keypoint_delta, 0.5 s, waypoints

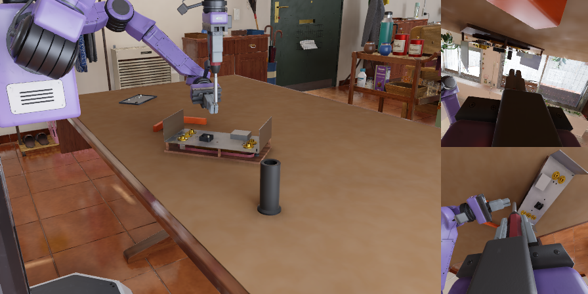R -18 154 1150, -1 100 1, 28 1 -96, 28. L -27 312 1181, 27 27 -93, 96 0 28, 2. Base. Camera 1155, -1 35 94, 100 2 0

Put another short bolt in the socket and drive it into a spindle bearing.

R495505518508501474492501528 L500499500495501499503501502 B500500500
